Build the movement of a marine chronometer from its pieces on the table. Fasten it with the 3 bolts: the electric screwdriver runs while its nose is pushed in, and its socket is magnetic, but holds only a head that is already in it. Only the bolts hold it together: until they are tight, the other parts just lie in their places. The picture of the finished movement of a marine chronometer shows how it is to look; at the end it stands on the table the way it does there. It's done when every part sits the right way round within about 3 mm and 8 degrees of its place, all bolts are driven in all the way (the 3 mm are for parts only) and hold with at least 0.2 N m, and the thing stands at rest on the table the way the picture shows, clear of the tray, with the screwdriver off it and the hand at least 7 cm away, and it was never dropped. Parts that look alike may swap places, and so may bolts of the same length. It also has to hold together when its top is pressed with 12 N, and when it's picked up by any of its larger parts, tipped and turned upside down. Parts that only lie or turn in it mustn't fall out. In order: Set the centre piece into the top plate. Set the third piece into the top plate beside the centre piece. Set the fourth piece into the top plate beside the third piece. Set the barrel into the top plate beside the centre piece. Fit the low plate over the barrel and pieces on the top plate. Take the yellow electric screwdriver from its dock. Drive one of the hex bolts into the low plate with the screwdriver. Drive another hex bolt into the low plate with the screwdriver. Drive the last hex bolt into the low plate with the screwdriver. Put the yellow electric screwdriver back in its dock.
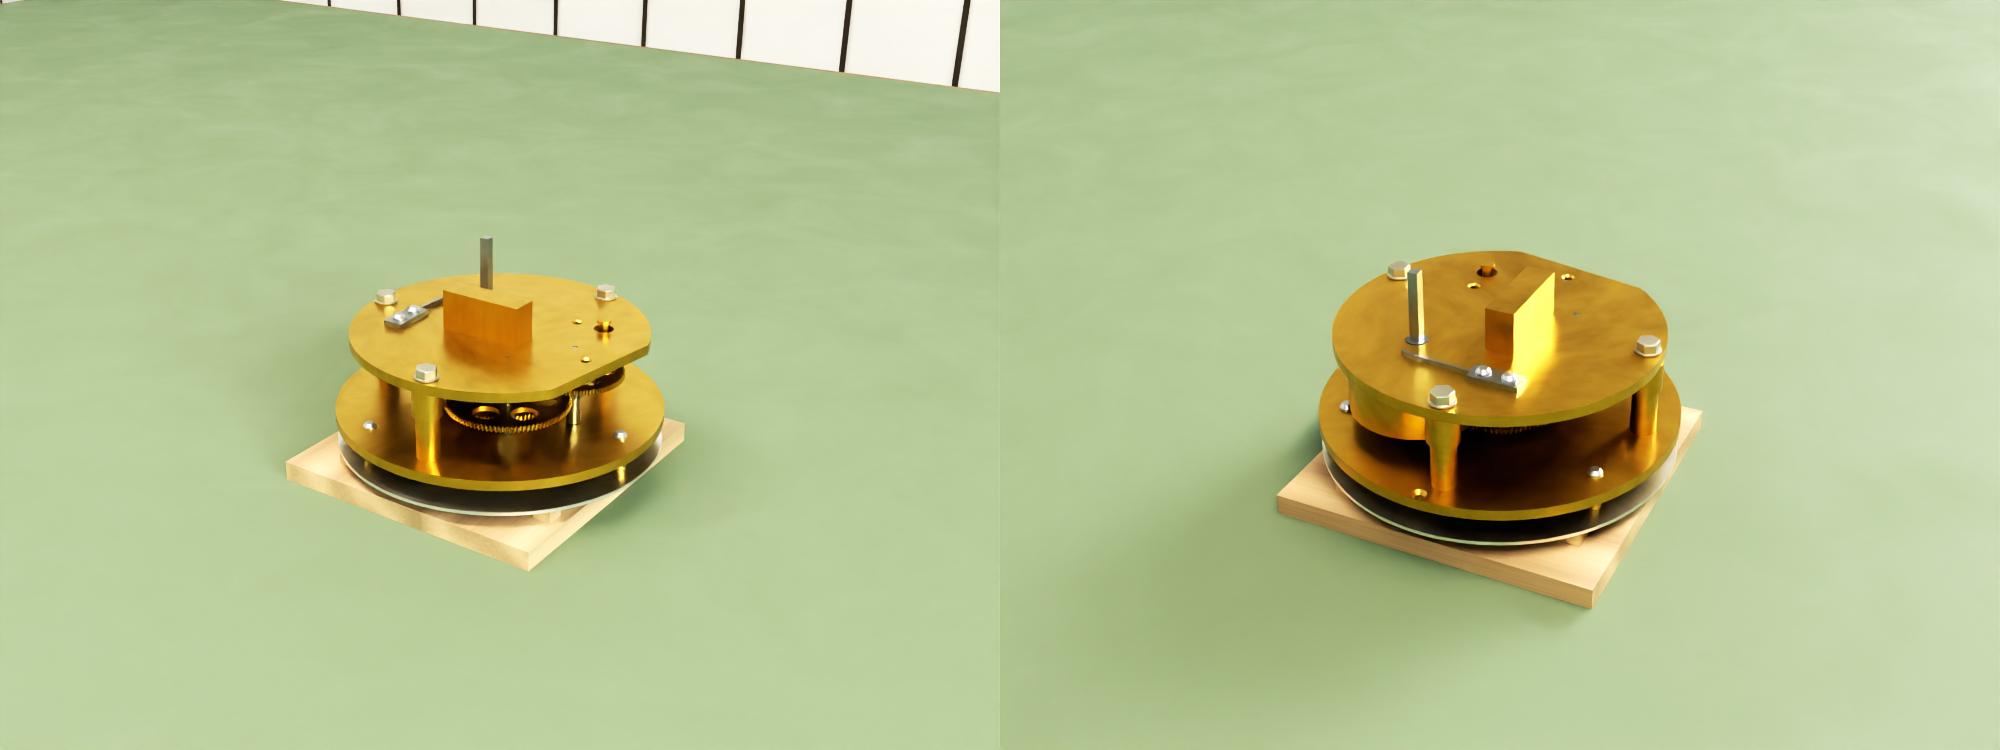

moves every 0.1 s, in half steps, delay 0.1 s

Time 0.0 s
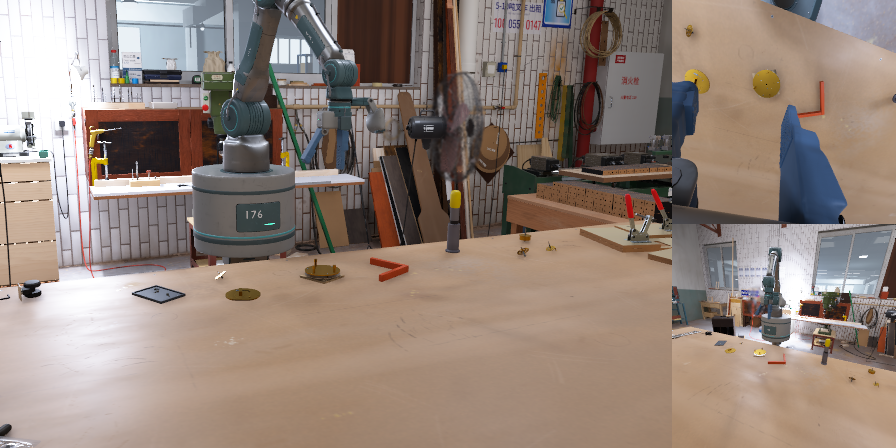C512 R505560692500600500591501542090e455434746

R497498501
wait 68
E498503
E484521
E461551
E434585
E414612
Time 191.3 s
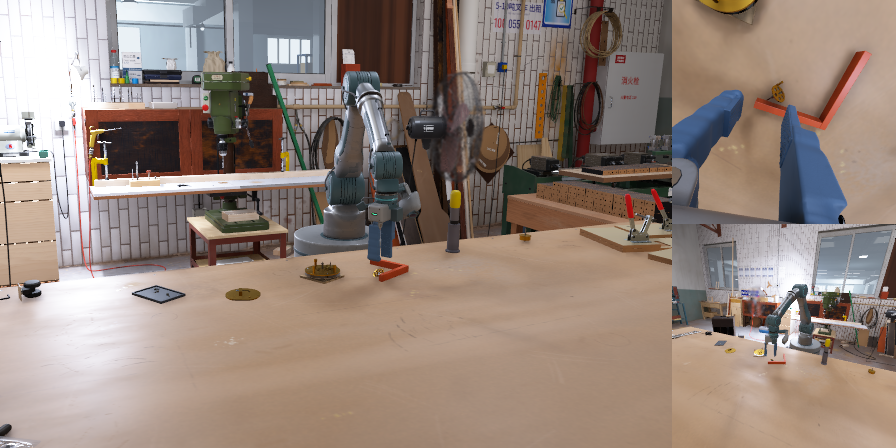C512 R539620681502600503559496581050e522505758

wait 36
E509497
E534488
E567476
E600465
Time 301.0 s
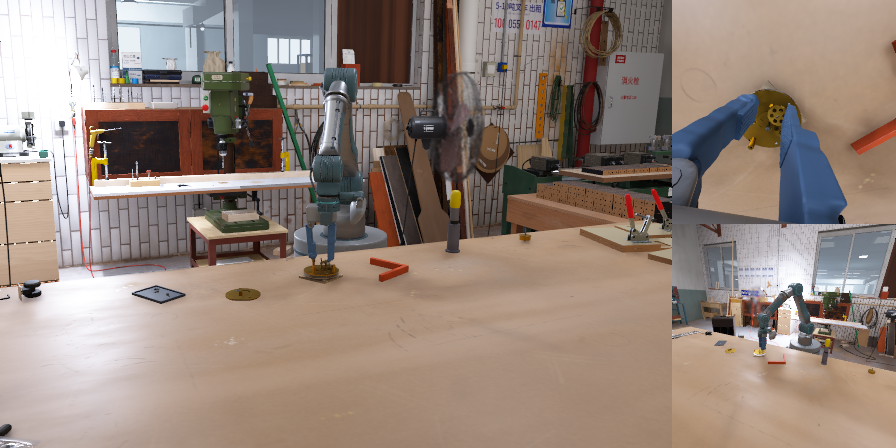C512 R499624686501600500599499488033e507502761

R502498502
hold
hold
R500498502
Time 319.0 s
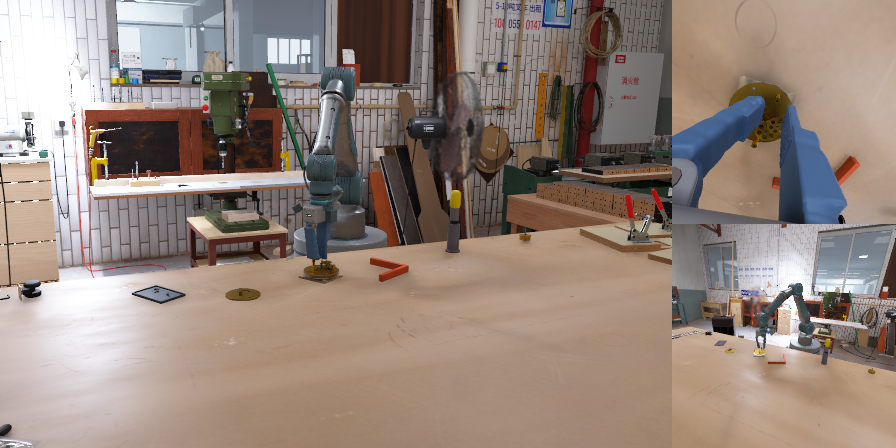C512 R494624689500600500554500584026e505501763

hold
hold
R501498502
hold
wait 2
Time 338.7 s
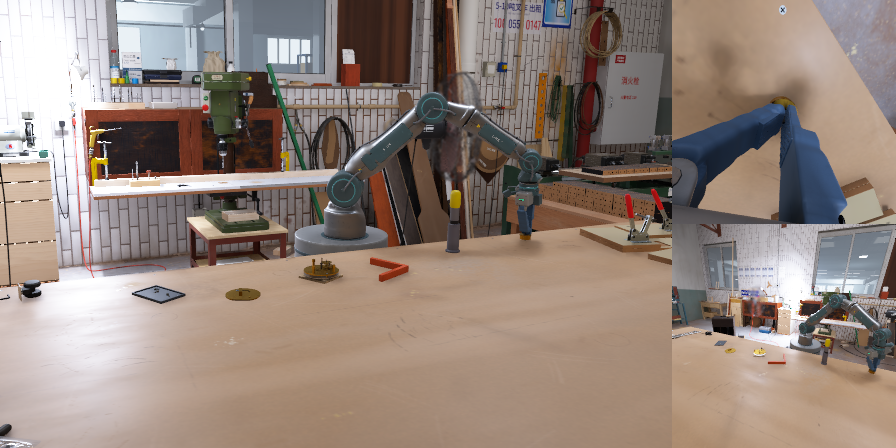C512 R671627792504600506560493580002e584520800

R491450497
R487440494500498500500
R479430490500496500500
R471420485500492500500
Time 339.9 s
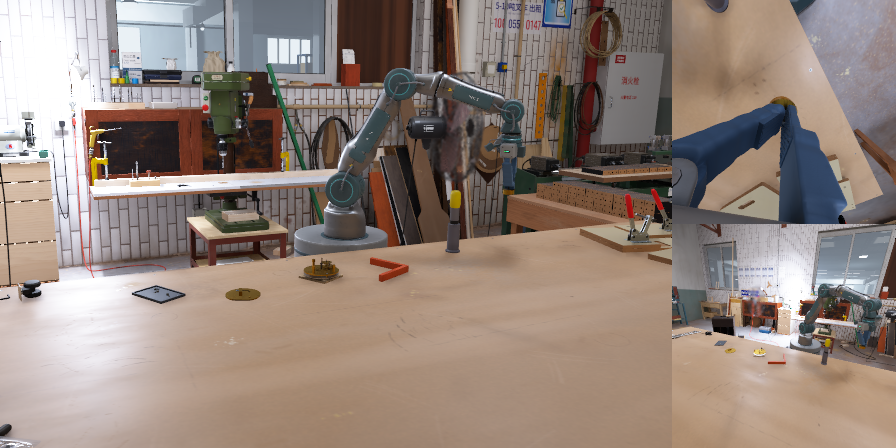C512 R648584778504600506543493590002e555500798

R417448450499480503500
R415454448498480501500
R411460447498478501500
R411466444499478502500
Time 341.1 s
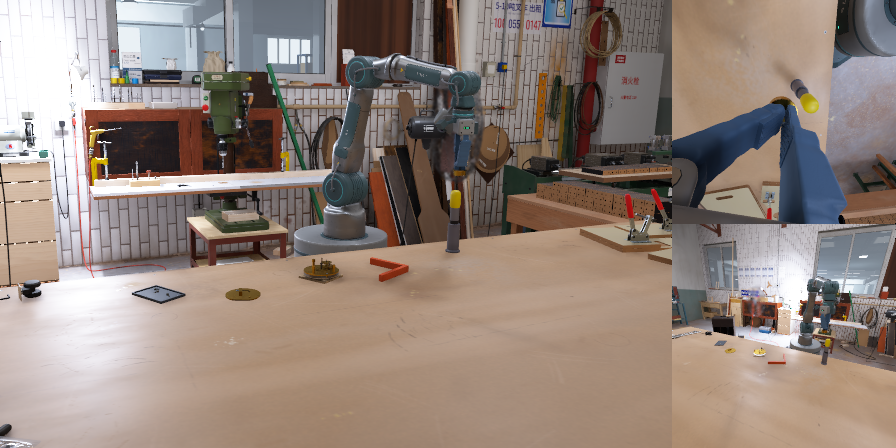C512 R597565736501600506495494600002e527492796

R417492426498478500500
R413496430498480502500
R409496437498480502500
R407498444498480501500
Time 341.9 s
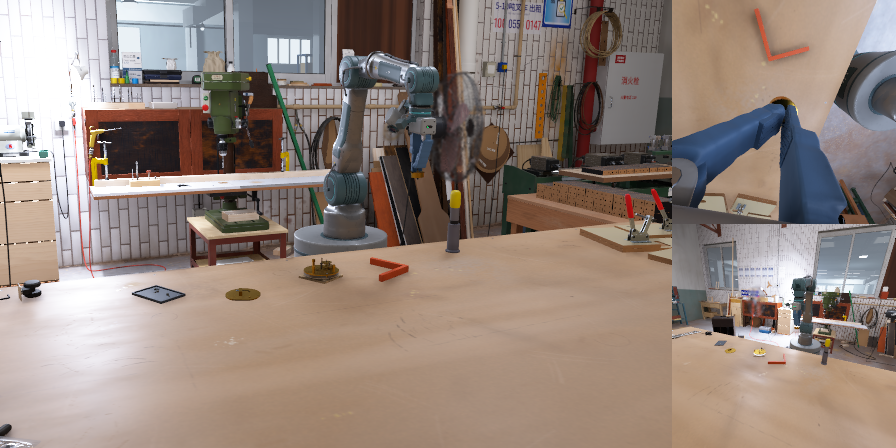C512 R560563709500600505464495593002e521492791

R395510464499480502500
R395516468499478502500
R395522475499476502500
R395526479499476502500
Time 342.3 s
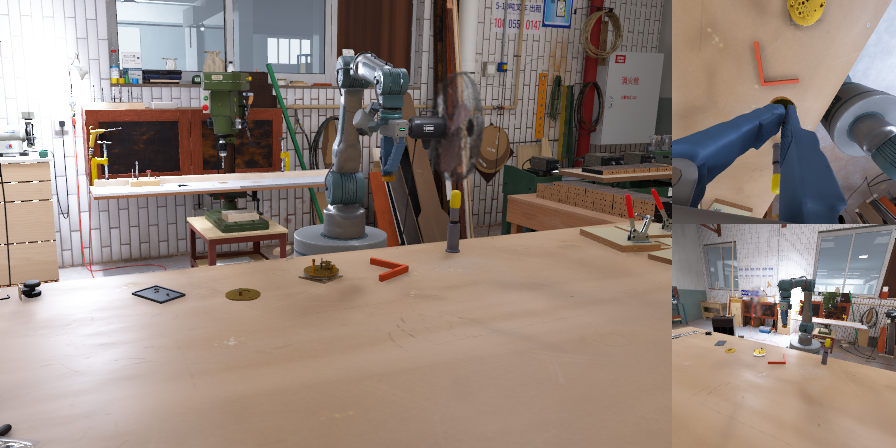C512 R538565701500600506450495587002e517492789

R398532479498478503500
R403538472498478503500
R410544465499478502500
R415552460499480501500
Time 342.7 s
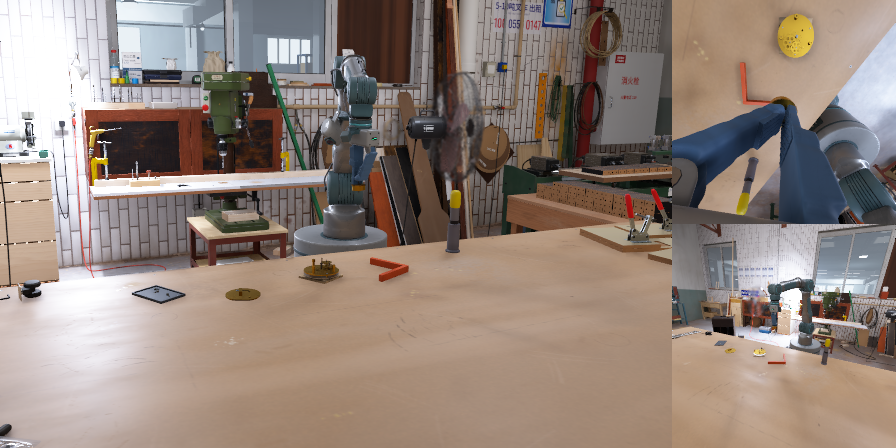C512 R517572696498600505436495577002e513492786

R420562456499482501500
R426570458499482501500
R435578461499484501500
R446584467498486501500
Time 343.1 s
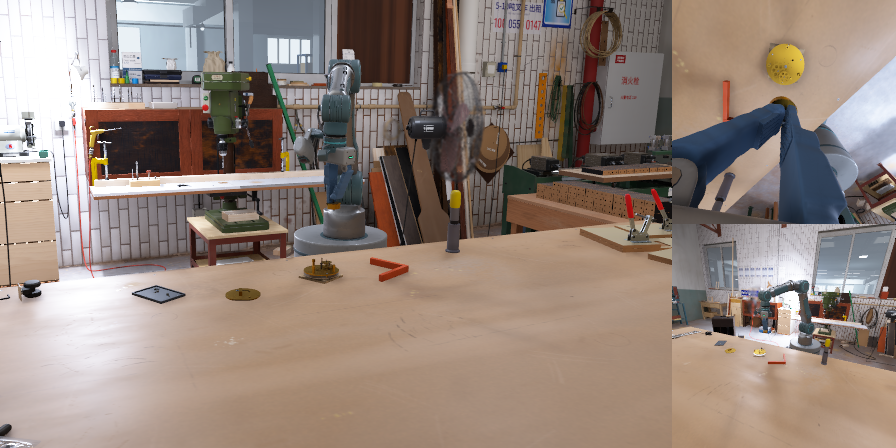C512 R500585688498600505426495567002e509496775

R458584472498490501500
R466580478498492501500
R475574486498494501500
R484566492498496501500
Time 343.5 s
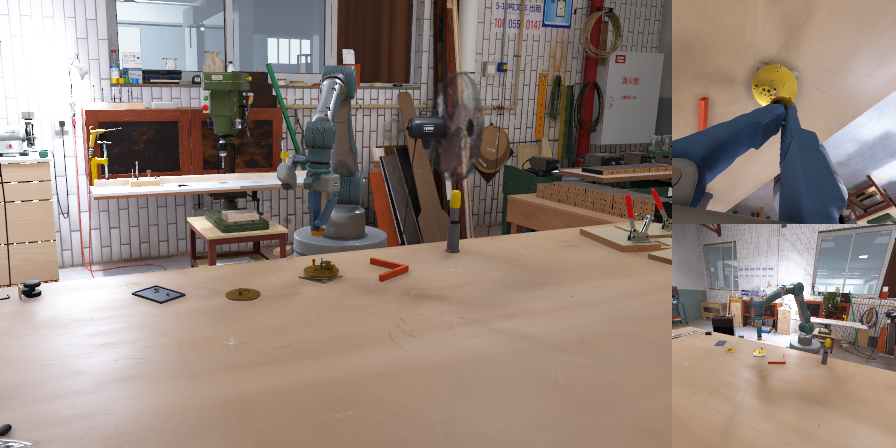C512 R490602681498600505421495561002e505501764

R491554497
R493540500498498501500
R497524502
R499512503
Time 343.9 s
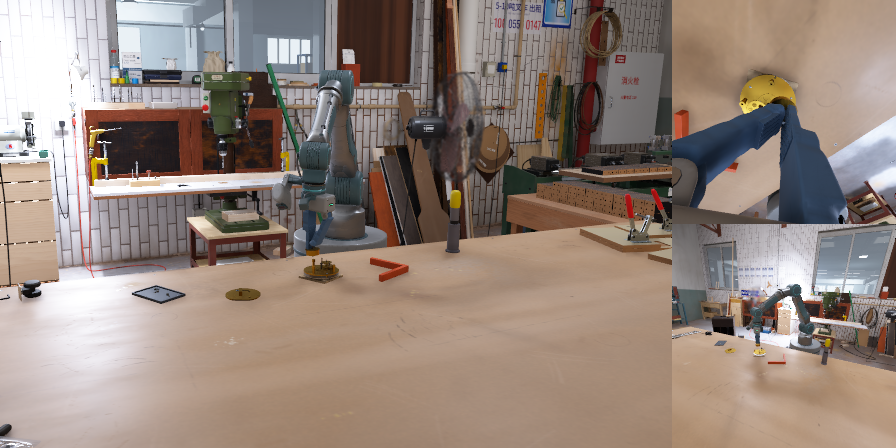C512 R487615680497600505419495559002e503504758

R501504502
hold
hold
hold
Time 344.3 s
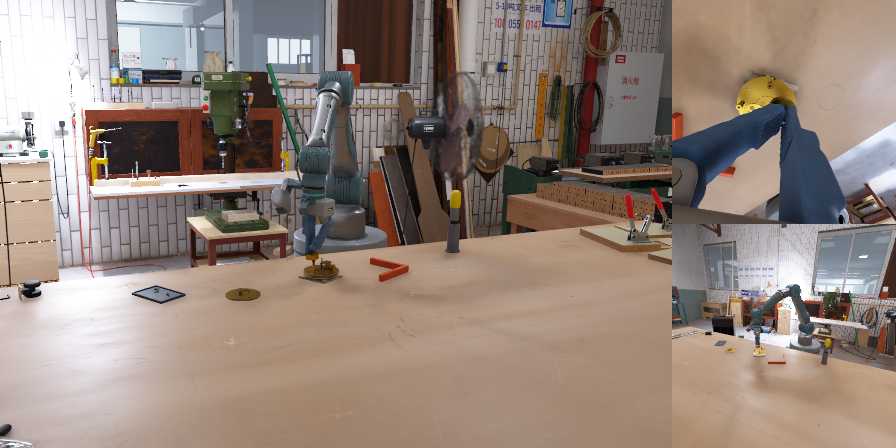C512 R487617680497600505419495559002e503505758

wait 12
E494501
E475502
E446503
E413505
E384506
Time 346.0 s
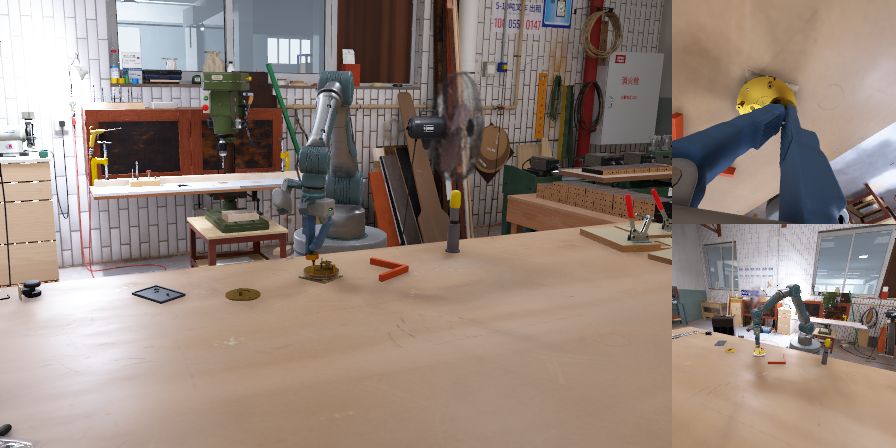C512 R487617680497600505419495559002e503505758

E362508
E350508
E349509
E360508
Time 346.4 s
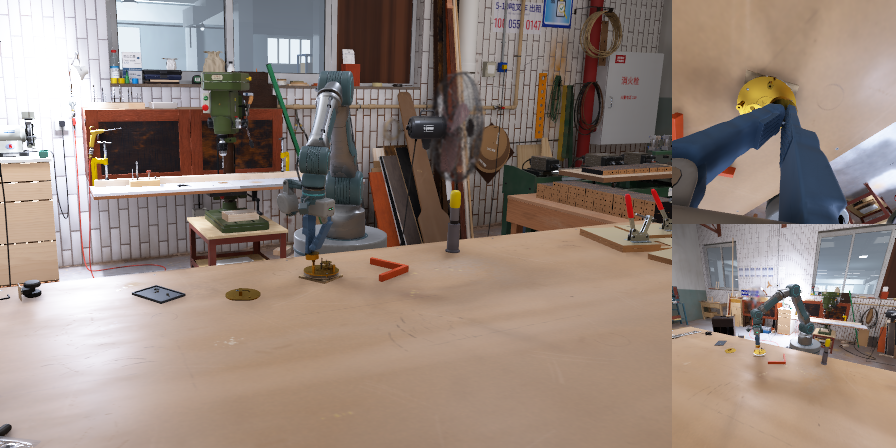C512 R487617680497600505419495559002e503505758

E381507
E412505
E447503
hold
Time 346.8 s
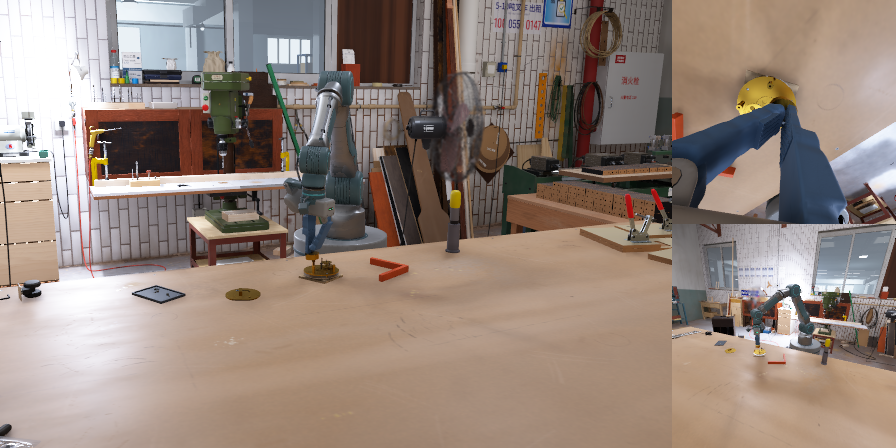C512 R487617680497600505419495559002e503505758

hold
hold
hold
hold
hold
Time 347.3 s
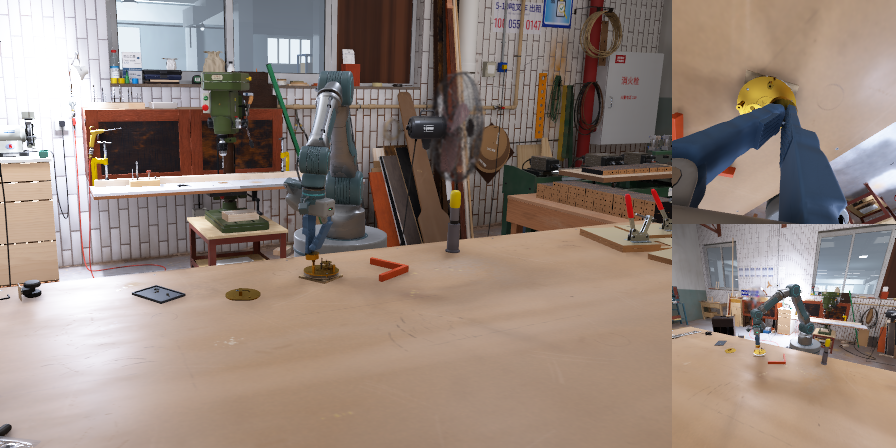C512 R487617680497600505419495559002e503505758

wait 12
R501498502
R501500502
R500506500
R500512500497500500500
R500516500
R501516502
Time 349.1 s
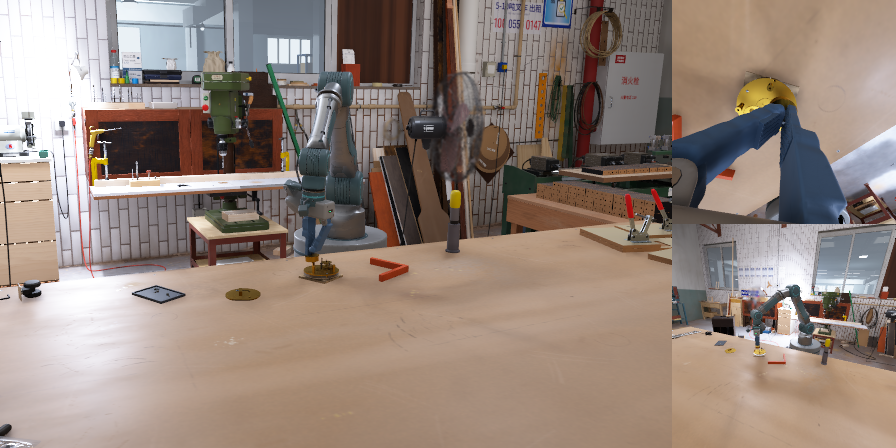C512 R487619679497600504419495559002e503505757

R501514502
R501508502
hold
R502498503
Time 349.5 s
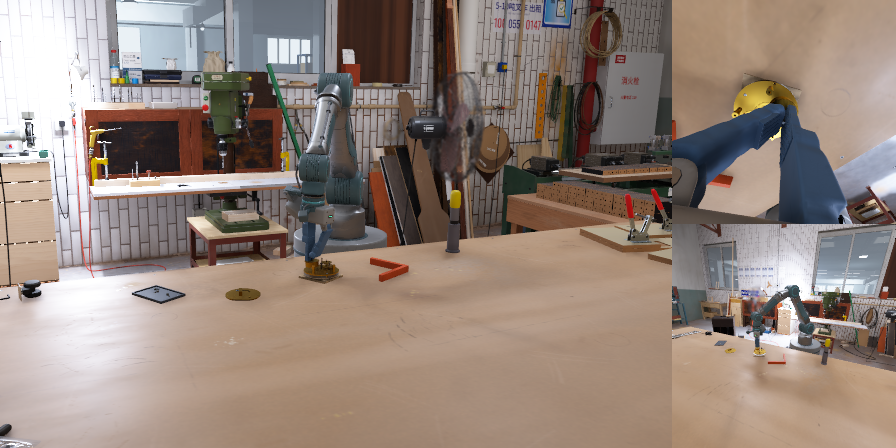C512 R487622679497600504419496559002e503506755

hold
hold
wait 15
R502498503
R505500504
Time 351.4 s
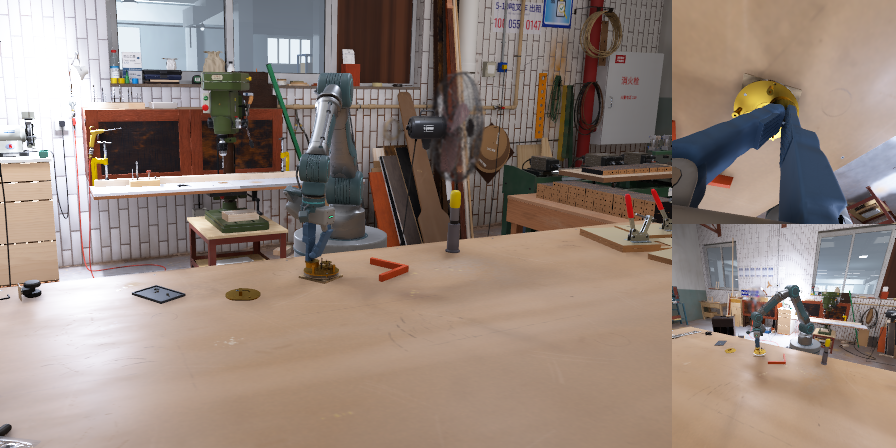C512 R487622679497600504419496559002e503506755

R504500502
hold
R501498502
R500498503
R501498502
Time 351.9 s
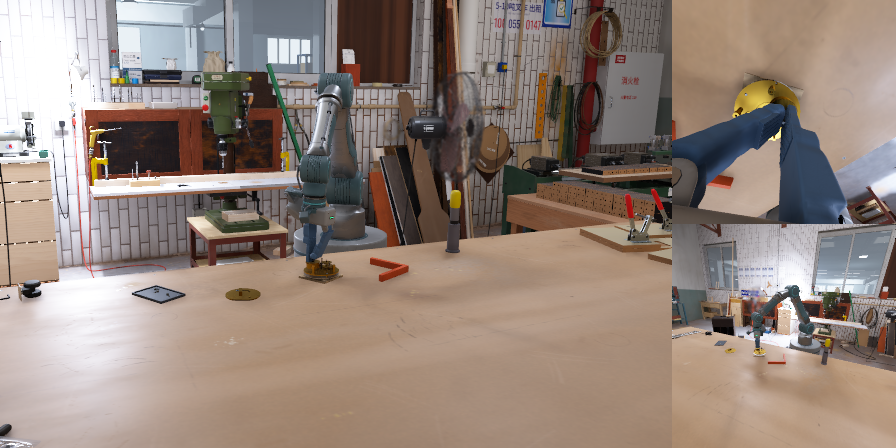C512 R488623679497600504419496559002e503506755

R501498502
R501500502
hold
R502498503
hold
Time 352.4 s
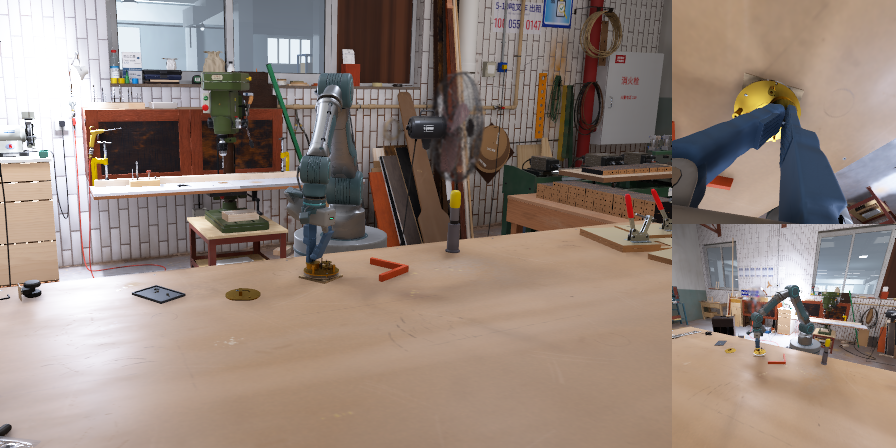C512 R488623679497600504419496559002e503506755

R502500503
hold
hold
hold
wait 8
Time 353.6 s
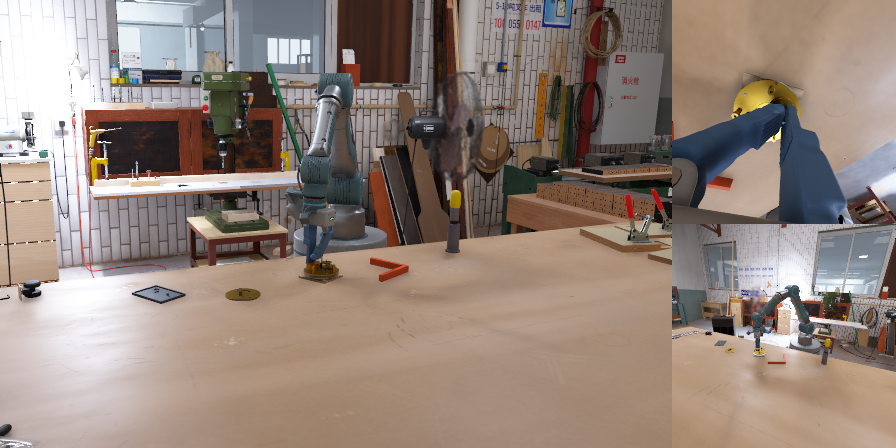C512 R488624679497600504419495559002e503506755

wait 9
R501496502
hold
hold
hold
hold
hold
hold
hold
hold
R500496500
hold
hold
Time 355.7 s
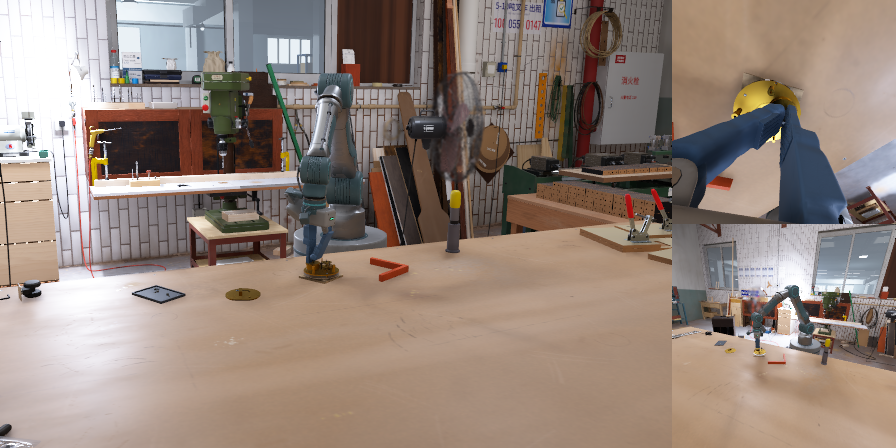C512 R488624679497600504419495559002e503506755

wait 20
R501498502
hold
R501498502500500503500
hold
R503500500499500506500
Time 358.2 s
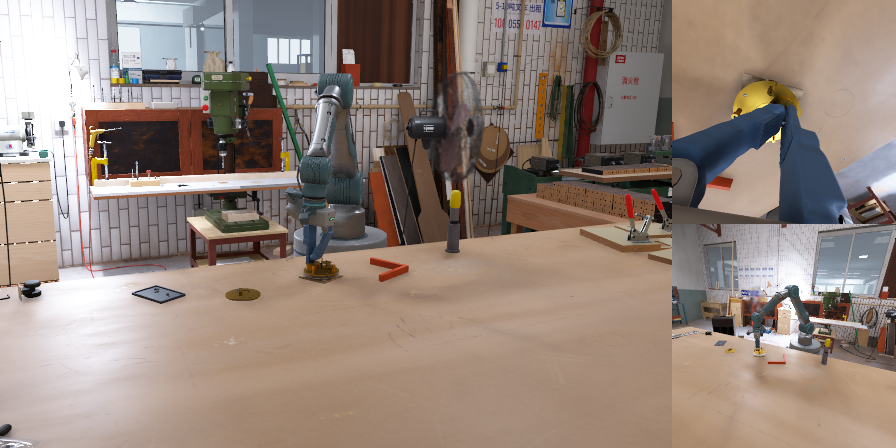C512 R488624679496600504419495559002e503506754

hold
R501498502498500504500
hold
hold
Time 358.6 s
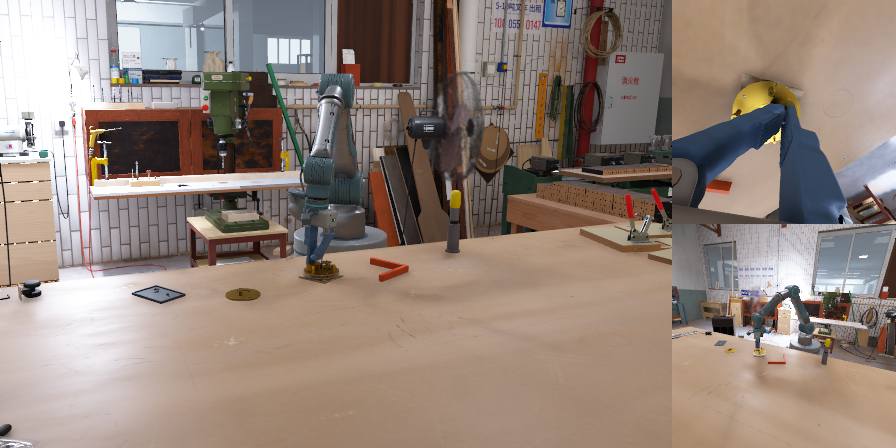C512 R488624679493600504419492559002e504506754

hold
hold
hold
hold
hold
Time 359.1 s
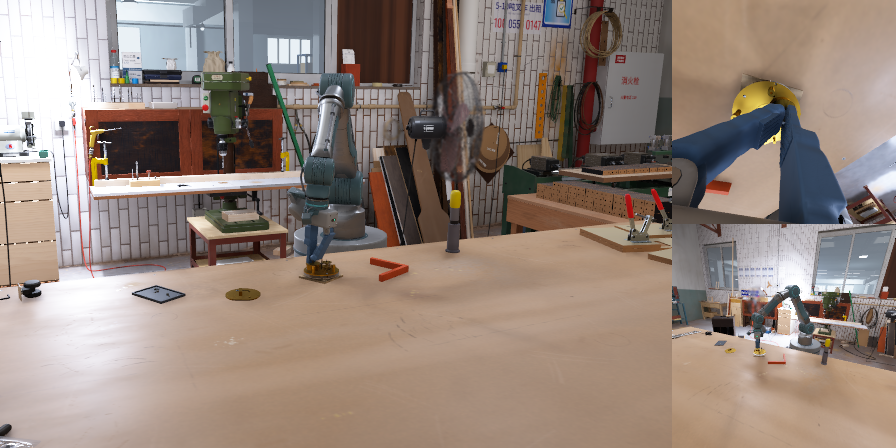C512 R488624679493600504419492559002e504506755

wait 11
R501498502500500500514
R501498502500500500508
hold
hold
hold
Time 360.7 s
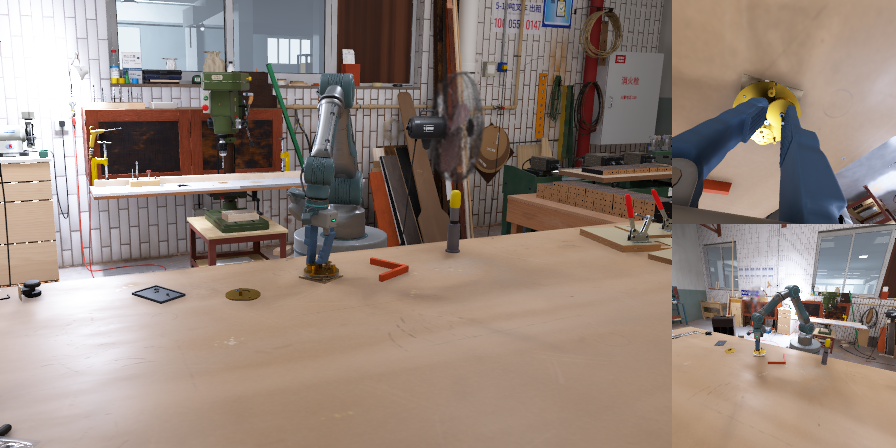C512 R488624679493600504419492559013e504506754

hold
hold
hold
R500496503
R498494504
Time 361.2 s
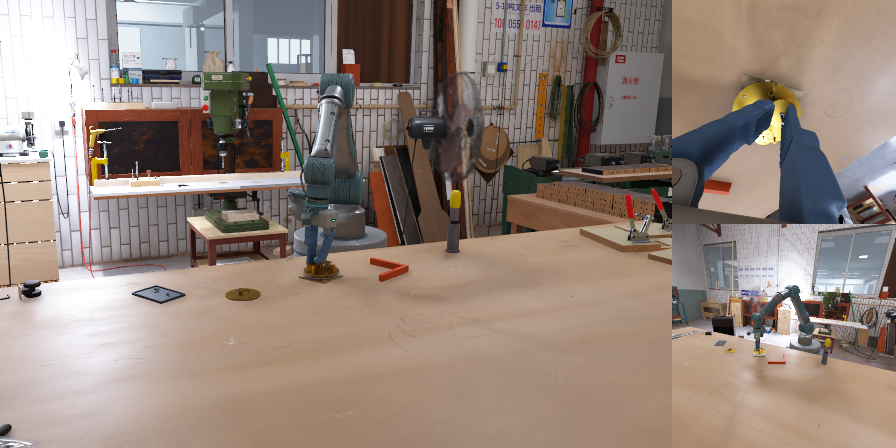C512 R488624679493600504419492559014e504506754

hold
hold
hold
hold
R500496503
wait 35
R503496503
R503490503
